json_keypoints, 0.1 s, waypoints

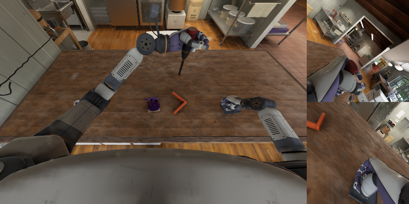R 469 -494 28, -2 2 -100, 98 21 -2, 0, tips 17 40 106, 20 50 107, 7 45 63, -10 43 56, -22 42 51. L 494 -192 460, -52 -85 0, -85 52 -3, 9, tips 16 -16 126, 20 -37 117, 6 -43 77, -10 -39 76, -22 -36 73. Base. Head 0 58. Camera 119 0 656, 53 0 -85, 0 -100 0
{"right": {"points": [471.5, -496.3, 147.7, 459.2, -496.1, 27.9, 478.7, -491.9, 27.6], "thumb": [17.4, 40.4, 106.2], "index": [19.8, 50.0, 107.3], "middle": [6.7, 44.7, 62.8], "ring": [-10.1, 42.7, 56.0], "little": [-21.7, 42.0, 50.9]}, "left": {"points": [556.9, -89.3, 460.0, 482.0, -184.1, 459.9, 506.6, -199.1, 460.9], "thumb": [15.9, -15.9, 126.4], "index": [19.6, -36.8, 117.3], "middle": [5.9, -42.6, 77.4], "ring": [-10.1, -38.9, 75.8], "little": [-22.3, -35.9, 73.5]}, "base": [0.0, 0.0, 0.000], "head": [0.002, 1.013]}

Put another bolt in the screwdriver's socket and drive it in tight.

{"right": {"points": [463.5, -514.9, 131.4, 454.3, -516.1, 11.3, 474.0, -513.0, 11.5], "thumb": [19.2, 51.4, 99.5], "index": [21.7, 40.2, 100.5], "middle": [6.7, 44.5, 63.0], "ring": [-10.1, 42.2, 56.3], "little": [-21.3, 41.5, 51.1]}, "left": {"points": [556.9, -89.7, 461.2, 483.2, -185.4, 460.2, 505.8, -199.1, 461.1], "thumb": [16.6, -18.3, 127.5], "index": [19.9, -36.4, 117.7], "middle": [6.3, -43.2, 73.3], "ring": [-10.2, -40.6, 65.9], "little": [-21.0, -38.9, 58.7]}, "base": [0.0, 0.6, 0.000], "head": [0.004, 1.013]}
